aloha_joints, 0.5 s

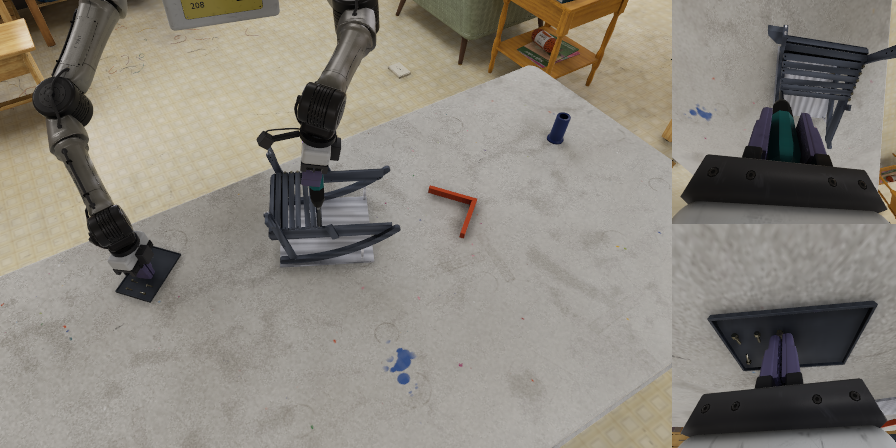R joints 60 33 -81 51 82 -63 -46, 636 -321 18, 7 13 -99, -89 46 0, 2. L joints 92 10 -95 43 -76 85 -73, 698 98 301, -5 -16 -99, -97 25 1, 30. Torso joints 373. Base. Camera 1458 -31 1064, -62 14 -77, 25 97 -2
[1.603, 0.181, -1.664, 0.745, -1.331, 1.488, -1.273, 0.32, 1.054, 0.578, -1.408, 0.898, 1.423, -1.105, -0.807, 0.02, 0.373, 0.000, 0.000, 0.000]

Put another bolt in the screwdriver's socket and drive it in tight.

[1.598, 0.189, -1.666, 0.761, -1.335, 1.478, -1.267, 0.00, 1.052, 0.579, -1.408, 0.900, 1.422, -1.103, -0.806, 0.05, 0.373, 0.000, 0.000, 0.000]
